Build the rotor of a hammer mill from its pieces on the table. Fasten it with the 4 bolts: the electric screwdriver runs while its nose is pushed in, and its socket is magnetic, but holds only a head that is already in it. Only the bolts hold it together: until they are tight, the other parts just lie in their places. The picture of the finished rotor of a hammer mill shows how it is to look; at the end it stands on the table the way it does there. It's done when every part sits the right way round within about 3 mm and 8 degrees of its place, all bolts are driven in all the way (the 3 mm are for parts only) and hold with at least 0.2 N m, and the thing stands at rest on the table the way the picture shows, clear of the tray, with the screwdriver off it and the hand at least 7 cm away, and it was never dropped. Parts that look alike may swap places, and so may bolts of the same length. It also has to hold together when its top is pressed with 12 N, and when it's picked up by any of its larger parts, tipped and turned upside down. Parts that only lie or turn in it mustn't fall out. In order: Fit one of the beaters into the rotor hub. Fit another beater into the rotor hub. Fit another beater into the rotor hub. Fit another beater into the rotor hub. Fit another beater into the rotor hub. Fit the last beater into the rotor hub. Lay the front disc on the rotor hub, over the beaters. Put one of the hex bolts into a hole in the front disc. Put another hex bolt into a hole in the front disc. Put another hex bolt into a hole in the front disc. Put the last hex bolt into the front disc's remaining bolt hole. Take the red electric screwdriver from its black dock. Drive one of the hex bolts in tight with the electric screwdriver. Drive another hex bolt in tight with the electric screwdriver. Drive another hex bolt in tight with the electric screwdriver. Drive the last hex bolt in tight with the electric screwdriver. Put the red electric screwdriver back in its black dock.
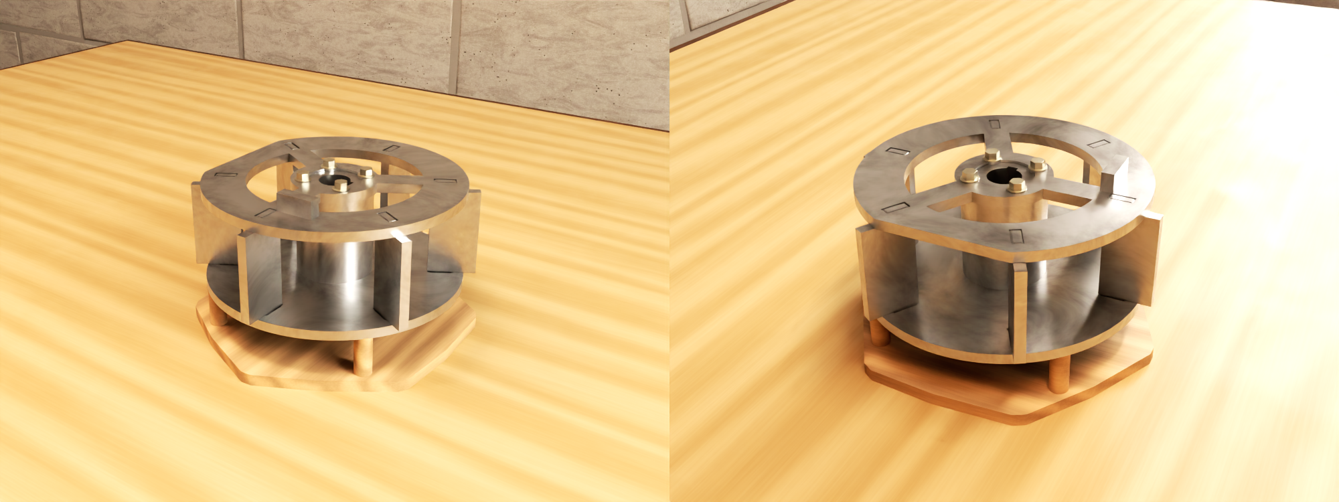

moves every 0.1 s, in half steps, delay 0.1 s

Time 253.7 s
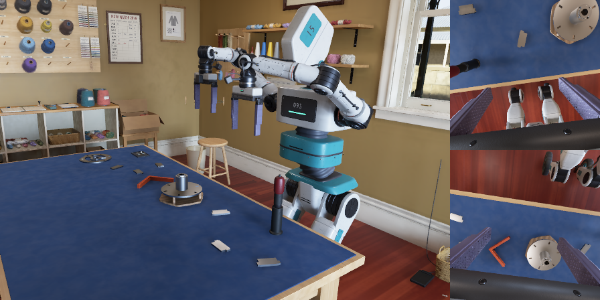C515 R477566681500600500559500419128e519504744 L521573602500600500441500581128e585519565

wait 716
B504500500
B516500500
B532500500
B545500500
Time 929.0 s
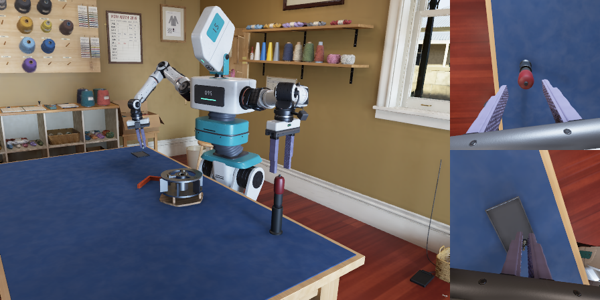C515 R381640784518598506596482520011e405527825 L550595550500600500427500432066e574539619

R546482406474434483500
R544482408472436485500
R542484406470436487500
R543484404468436486500
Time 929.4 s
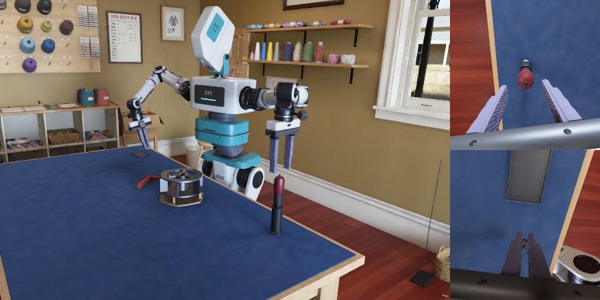C515 R390637766527596499575479563011e400533824 L549595550500600500427500432066e574539619

R543484404466438488500
R543480404463438490500
R543480404463438492500
R543482404463440494500
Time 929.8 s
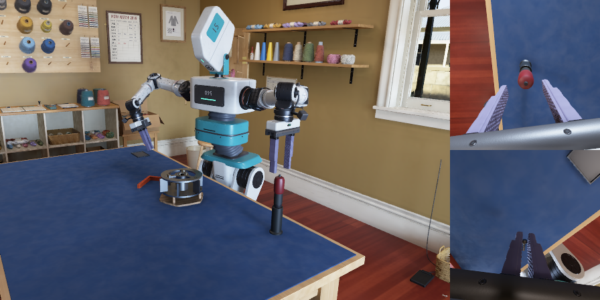C515 R400632742539591490528498596011e390548816 L549595550500600500427500432066e574539619

R542484406460442495500
R542484406458442497500
R541482403456442497500e469548442
R538480405454444498500
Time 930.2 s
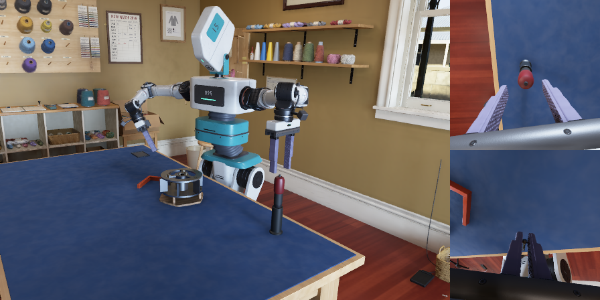C515 R410628721549586483483528595011e382561804 L549595550500600500427500432066e574538619

R538482405451446500500
R540482405451446500500
R542480406451448502500
R542480408449450503500e488540429
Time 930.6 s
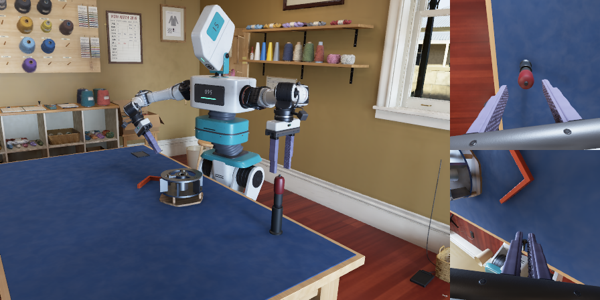C515 R419624700558578477448558563011e378572788 L549595550500600500427500432066e574538620

R542478408446450505500
R540478407446452505500
R540480405444454505500
R541482403444456507500
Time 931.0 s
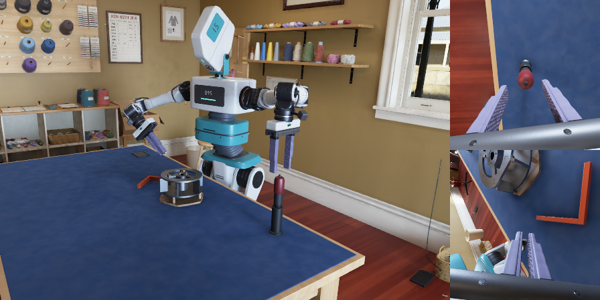C515 R427620681565570472432571520011e377578775 L549595550500600500427500432066e574539619

R541482402442458508500
R543480402439460510500
R545480404439462510500
R540480405439462512500
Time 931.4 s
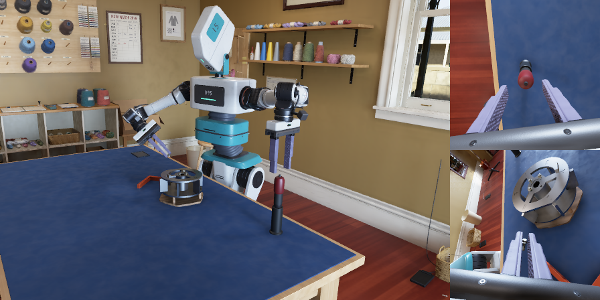C515 R438615657573559465432560459011e383588752 L549595550500600500427500432066e574539619

R538482405439464512500
R538482405437468514500
R536486411439472512500
R529498424449476512500
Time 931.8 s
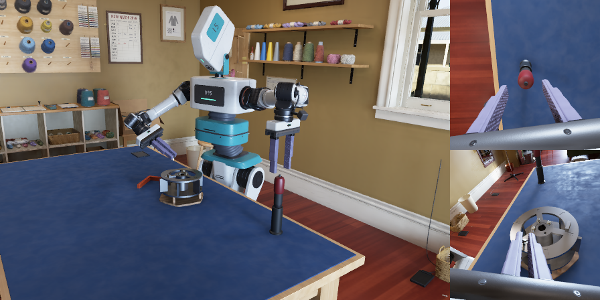C515 R447611636578548461445526421011e392592735 L549595550500600500427500432066e574539619

R522514443462484510500
R512530466475492506500
R505536485487496504500
R501528496
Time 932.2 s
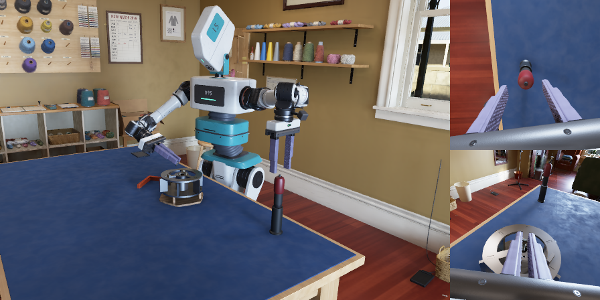C515 R452615625581542458454501411011e398595728 L550595550500600500427500432066e574539619

R500518500
R500510500500500500500
R500502500
hold
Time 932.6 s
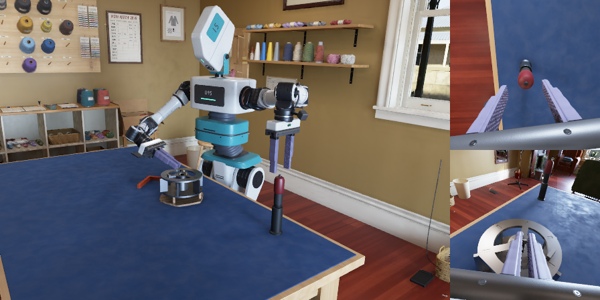C515 R452619625581542458454500411011e399596728 L549595550500600500427500432066e574539619

hold
hold
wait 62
R500502500
R502508500505502497500
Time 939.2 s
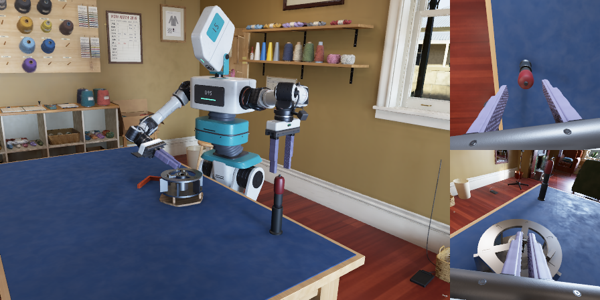C515 R452618625581542458454500411011e399596728 L549595550500600500427500432066e574539619

R502514500507504495500
R502514498
R502510498
R502506498
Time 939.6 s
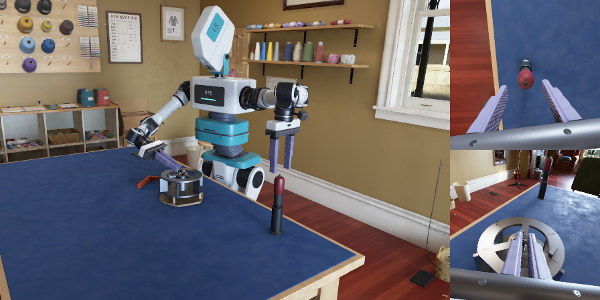C515 R452621625581542458453504412011e400597728 L549595550500600500427500432066e574539619

R500504500499500496500
R500502502494500487500
R498502502489500482500
R498498502487500480500
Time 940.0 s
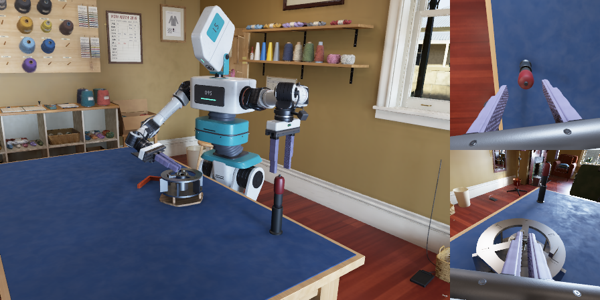C515 R452621625584532456453504412011e402600730 L549595550500600500427500432066e574539619

R498498502490500478500
R498498502490500478500
R498500502489500480500
R498500502491500484500
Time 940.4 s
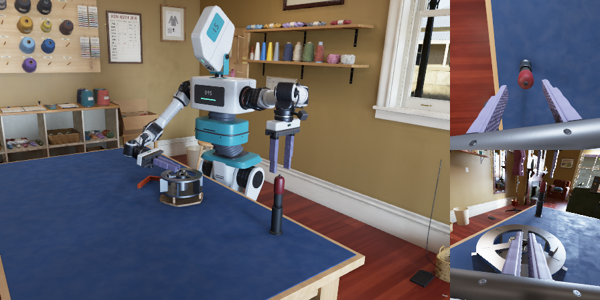C515 R451621625588515454453504412011e406605730 L549595550500600500427500432066e574539619

R498502502494500489500
R498502502497500493500
hold
hold
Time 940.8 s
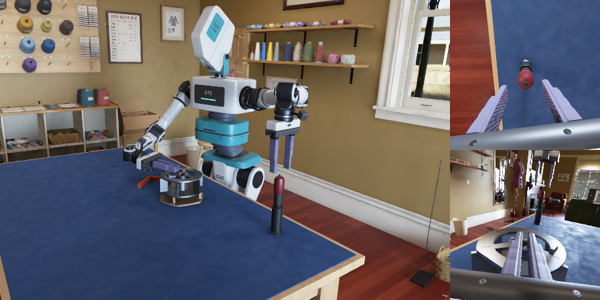C515 R451621626588508454454504412011e408606730 L549595550500600500427500432066e574539619

R500500500500500500500
hold
hold
hold
hold
